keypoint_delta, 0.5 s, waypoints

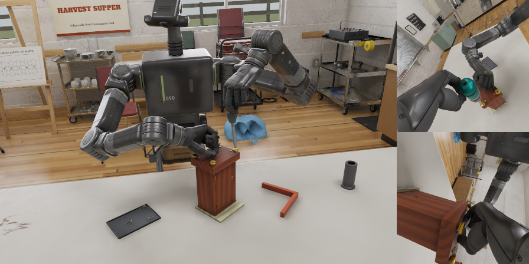R 41 456 871, 83 50 -26, 29 0 96, 0, tips 18 37 106, 19 57 108, 6 44 74, -10 40 66, -22 39 59. L 95 319 887, -4 100 -2, 79 5 62, 0, tips 17 -49 119, 23 -56 124, 6 -52 122, -10 -43 56, -22 -42 51. Base. Camera 654, -2 40 92, 100 5 0

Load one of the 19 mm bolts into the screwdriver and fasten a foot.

R500507501499500498500500498t500501499i500497499m500500497r500500497l501500498 L501502500528501521472497478t498531505i501486501m500482503r500502509l500502505 B500500500
